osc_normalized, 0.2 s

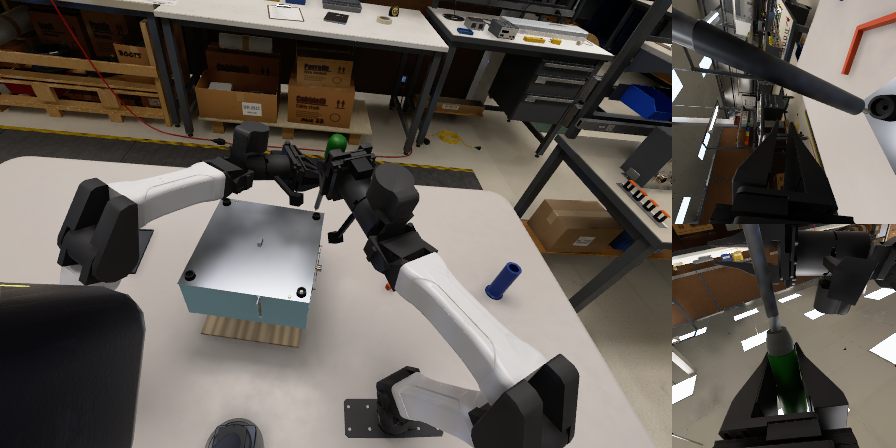R 407 -133 1120, 89 42 15, -43 90 0, 29. L 496 -147 1015, 38 -90 -20, -5 20 -98, 14. Camera -126 -86 1497, 70 -11 -71, -4 -99 12

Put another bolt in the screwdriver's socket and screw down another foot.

[0.001, -0.002, -0.023, 0.002, -0.009, -0.001, 0.49, -0.023, -0.075, -0.011, -0.020, -0.069, -0.013, 0.62]
